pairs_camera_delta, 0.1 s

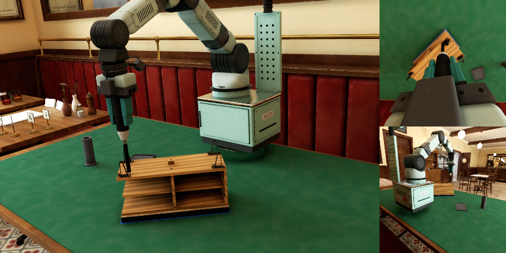R -182 -18 1014, 8 95 30, -88 -8 47, 33. Camera 573, -8 -95 -30

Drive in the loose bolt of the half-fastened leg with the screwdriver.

position x=-14 y=-31 z=-8 rotation rx=+0.0 ry=+0.0 rz=-0.1 grip=-33
